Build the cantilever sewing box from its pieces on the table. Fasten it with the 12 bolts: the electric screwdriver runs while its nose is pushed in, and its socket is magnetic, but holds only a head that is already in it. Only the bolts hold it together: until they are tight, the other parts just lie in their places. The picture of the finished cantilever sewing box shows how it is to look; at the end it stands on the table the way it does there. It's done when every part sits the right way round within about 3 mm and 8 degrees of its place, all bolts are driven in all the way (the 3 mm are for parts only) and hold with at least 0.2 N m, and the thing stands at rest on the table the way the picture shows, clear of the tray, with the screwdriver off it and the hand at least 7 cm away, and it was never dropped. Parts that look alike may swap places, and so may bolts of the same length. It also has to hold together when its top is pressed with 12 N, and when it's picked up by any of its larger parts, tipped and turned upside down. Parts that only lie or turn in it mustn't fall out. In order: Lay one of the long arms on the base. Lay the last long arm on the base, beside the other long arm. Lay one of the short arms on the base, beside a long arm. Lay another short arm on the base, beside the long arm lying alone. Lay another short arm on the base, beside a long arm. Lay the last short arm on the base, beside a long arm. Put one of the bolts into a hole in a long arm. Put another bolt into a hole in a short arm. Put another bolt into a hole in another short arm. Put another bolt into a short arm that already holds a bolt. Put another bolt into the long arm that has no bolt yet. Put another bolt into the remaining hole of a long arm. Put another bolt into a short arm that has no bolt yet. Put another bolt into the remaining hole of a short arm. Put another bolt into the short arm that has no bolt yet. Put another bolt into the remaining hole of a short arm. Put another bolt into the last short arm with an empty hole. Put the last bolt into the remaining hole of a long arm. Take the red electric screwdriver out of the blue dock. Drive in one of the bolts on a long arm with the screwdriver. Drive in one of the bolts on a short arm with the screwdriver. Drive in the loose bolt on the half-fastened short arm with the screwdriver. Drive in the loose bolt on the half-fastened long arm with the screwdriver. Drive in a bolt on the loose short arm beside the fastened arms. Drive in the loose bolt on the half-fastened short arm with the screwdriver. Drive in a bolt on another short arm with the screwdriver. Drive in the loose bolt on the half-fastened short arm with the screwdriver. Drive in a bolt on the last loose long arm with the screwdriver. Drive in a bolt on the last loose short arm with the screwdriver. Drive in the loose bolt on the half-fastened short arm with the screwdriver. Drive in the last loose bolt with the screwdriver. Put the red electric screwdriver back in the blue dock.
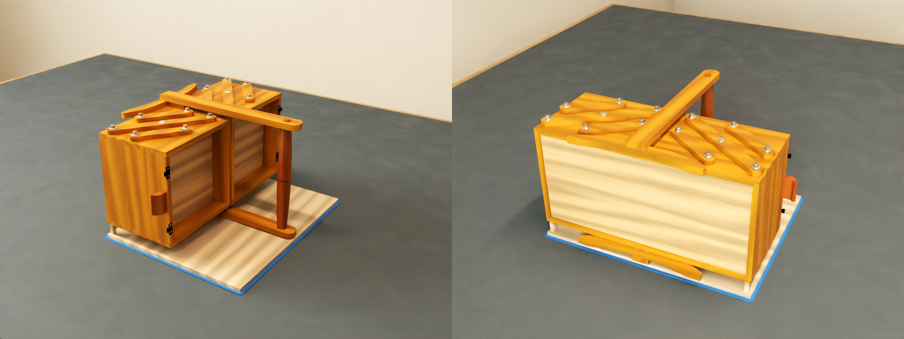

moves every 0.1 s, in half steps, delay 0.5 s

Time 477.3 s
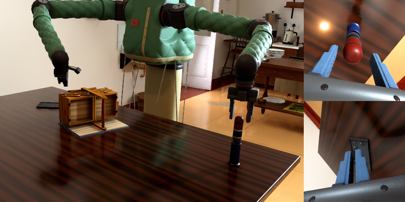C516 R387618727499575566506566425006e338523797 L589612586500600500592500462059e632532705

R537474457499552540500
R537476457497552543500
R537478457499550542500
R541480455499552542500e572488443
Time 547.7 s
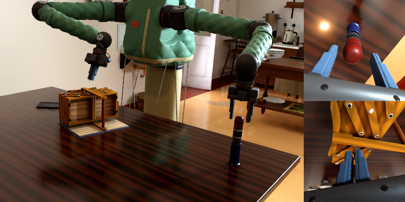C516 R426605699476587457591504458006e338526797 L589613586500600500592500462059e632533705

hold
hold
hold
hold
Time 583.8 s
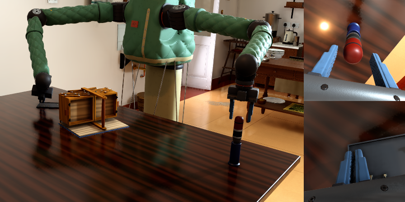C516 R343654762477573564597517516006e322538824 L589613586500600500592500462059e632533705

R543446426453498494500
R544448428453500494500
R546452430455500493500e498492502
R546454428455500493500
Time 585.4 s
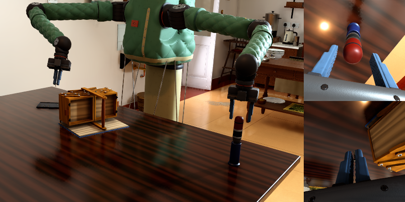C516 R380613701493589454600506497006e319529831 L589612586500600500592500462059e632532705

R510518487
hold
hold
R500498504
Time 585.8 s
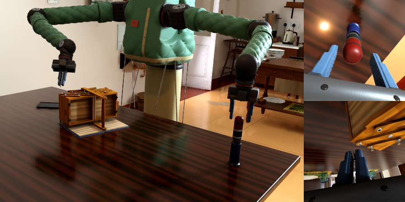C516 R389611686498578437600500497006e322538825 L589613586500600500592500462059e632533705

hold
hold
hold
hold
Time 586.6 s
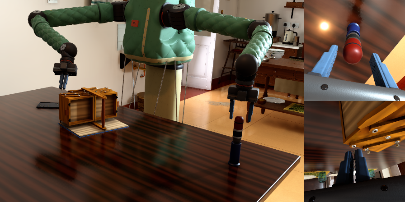C516 R392614683498577436600500497006e324541821 L589613586500600500592500462059e632533705

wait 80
R500498502
R500504502500498498500
R502508502
R500506502
R500504502
R500502502
R500502504
hold
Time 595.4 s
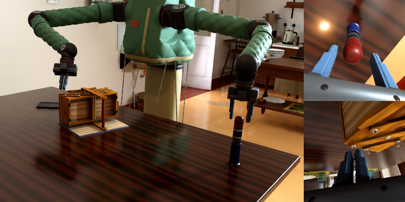C516 R392615683499577436600500498006e324541821 L589613586500600500592500462059e632533705

R498500504
R500500502
hold
R500498500
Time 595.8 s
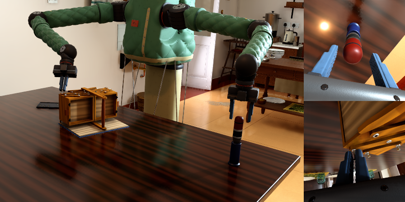C516 R392617682499577436600499498006e325543821 L589613586500600500592500462059e632533705

hold
R500498504
hold
R498500504
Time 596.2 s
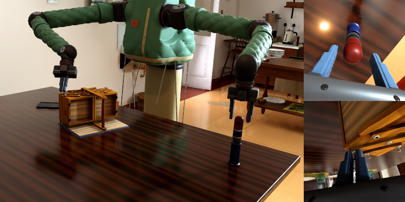C516 R392617683499577436600499498006e325543821 L589613586500600500592500462059e632533705

R498502502
hold
hold
R500496504
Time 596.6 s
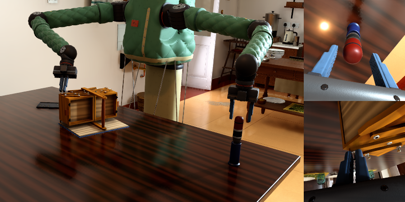C516 R392617682499577436600499498006e325543821 L589613586500600500592500462059e632533705

hold
hold
hold
hold
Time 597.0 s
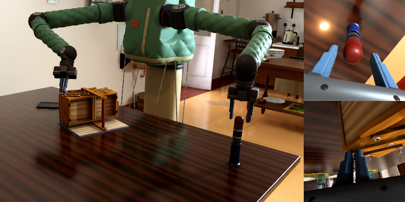C516 R392618682499577436600499498006e325544821 L589613586500600500592500462059e632533705

hold
hold
hold
hold
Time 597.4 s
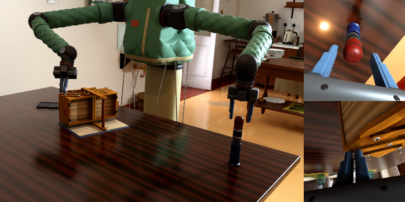C516 R392618682499577436600499498006e325544821 L589613586500600500592500462059e632533705

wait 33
R500498502500500500514
R500498502500500500504
hold
hold
hold
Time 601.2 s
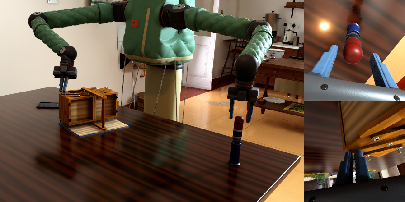C516 R392618682499577436600499498006e325544821 L589613586500600500592500462059e632533705

hold
R499490506
R497474512
R493466529504500500500e494472503
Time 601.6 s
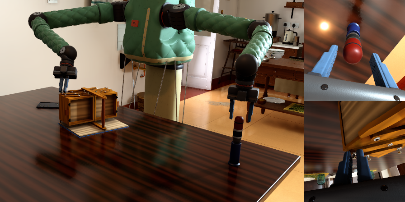C516 R392618682499577436600499498010e325544821 L589613586500600500592500462059e632533705

R487478560514500498500
R478496585524498497504
R475510596536496496500
R474522598548496494500
R477526591549496492500
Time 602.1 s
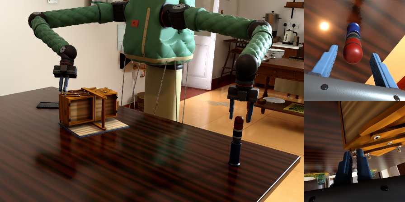C516 R392616683499577436600499498010e324542822 L589613586500600500592500462059e632533705

R477530591551496492500
R479532593552496494500
R481532593552494494504
R479532591552496494500
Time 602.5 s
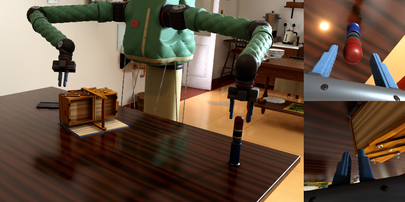C516 R388615699501586450600498499014e320534829 L589612586500600500592500462059e632533705

R479532589550496494506e508506481
R479538589550496494500
R478542587552496494500
R480546583552496494500
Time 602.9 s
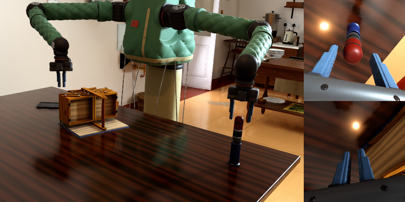C516 R383621718507598483600493500014e318529832 L589613586500600500592500462059e632533705

R480548583552494494500
R478552581550494494500
R481554575544496495500e518540466
R482554569534498496500
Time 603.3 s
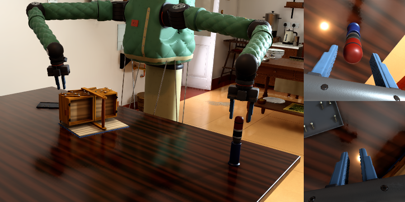C516 R378628736511598519599488500020e318529832 L589612586500600500592500462059e632532705

R486548554522498497500
R490540535
R492532521
R495516511
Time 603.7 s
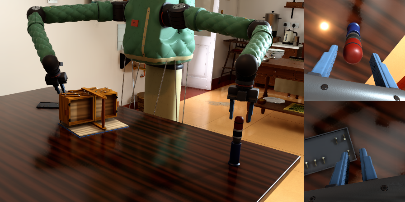C516 R374639753515584552599484498020e320536829 L589613586500600500592500462059e632532705

hold
hold
R500498502
hold
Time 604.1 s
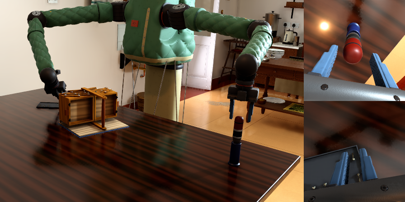C516 R371649764516573566598482496020e321542828 L589613586500600500592500462059e632533705

hold
hold
hold
hold
hold
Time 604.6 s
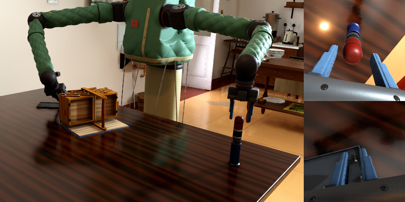C516 R371652765515573566598482497020e321544828 L589613586500600500592500462059e632533705

hold
R500498502
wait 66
R500502502500500502492
R502510504501500506500
R502518504501500508500
R502518504501500506500
R500516504500500504500
R500512504
R500506504
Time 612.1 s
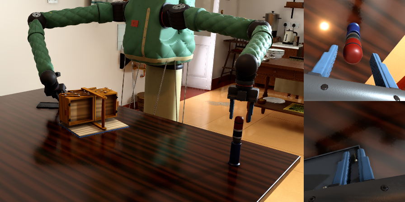C516 R371652765515573566599483496012e321544828 L589613586500600500592500462059e632533705

hold
R500500502498500500488
hold
hold
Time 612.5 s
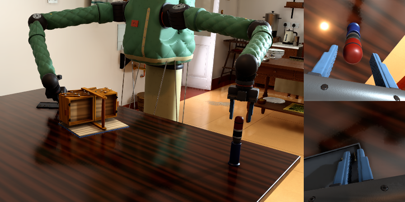C516 R371657765512573567599487496012e323546826 L589613586500600500592500462059e632533705

hold
hold
R498500504
hold
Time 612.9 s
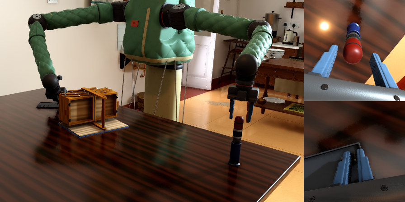C516 R371657765512574567599488496012e323546826 L589613586500600500592500462059e632533705

hold
hold
hold
hold
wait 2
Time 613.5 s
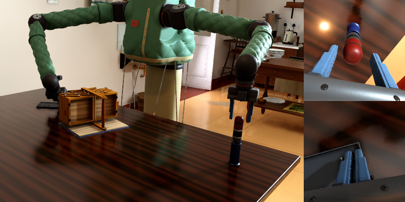C516 R371657765512574567599487496006e323546826 L589613586500600500592500462059e632533705

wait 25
R502486500e506494481
R507464493500500502500
R520442479497504510500
R532428464495512523500
R541426455492520537500
R545434454489524546500
R547442452486528550500e534448429
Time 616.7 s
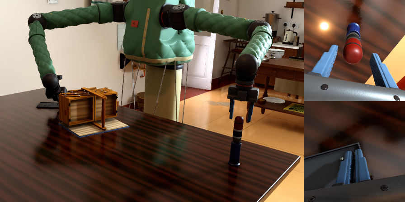C516 R372656765512574567599488496006e323545826 L589613586500600500592500462059e632533705

R544446448484530550500 Le482502484
R542448447481532547500
R544446444477532547500
R544452448475532545500
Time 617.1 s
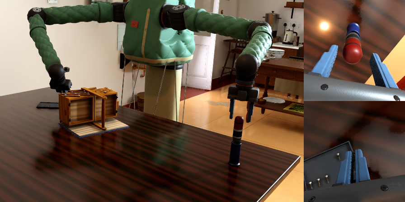C516 R379641757503578563599508486006e324536821 L590613586500600500592500462059e632534705

R548450446473532546500
R550452446471532544500
R552452443469532542500
R548454444466532538500
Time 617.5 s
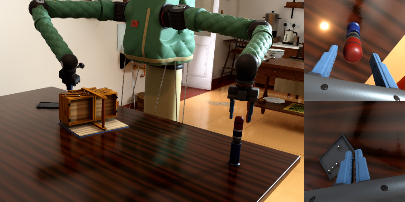C516 R388630745487583554584538462006e330523808 L589613586500600500592500462059e632532705

R548460444464534539500
R550462444460534537500
R552464445460532533500
R550464446459530531500e577474438
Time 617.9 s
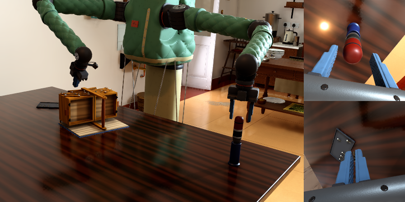C516 R399621733470585542557552436006e340513795 L589613586500600500592500462059e632532705

R550470446457530529500
R552476443457530527500
R557482437455528526500
R551500439464520518500
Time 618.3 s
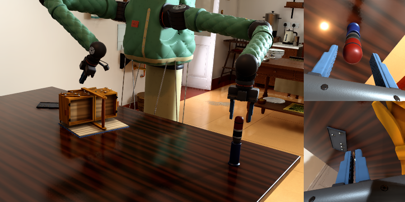C516 R409613720455584529524543413006e352505783 L589613586500600500592500462059e632532705

R540520451477512511500
R524534467487506506500
R512534486494502503500
R504522500
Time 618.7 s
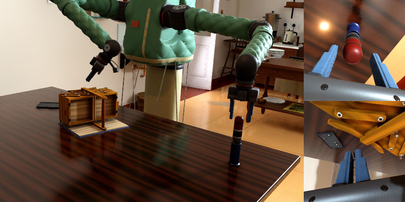C516 R420607707442580515496516401006e367499772 L590613586500600500592500462059e633533705

R500508504
hold
hold
hold
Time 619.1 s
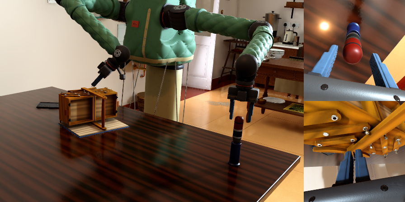C516 R428612697437577508487500401006e379502764 L589613586500600500592500462059e632533705

hold
hold
hold
hold
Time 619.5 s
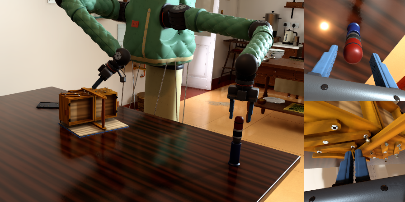C516 R428615697437577508487500401006e380505762 L589612586500600500592500462059e633532706

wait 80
R498500504494498501500
R499504506490496501500
R499506506492498501500
R500504504
R500502502
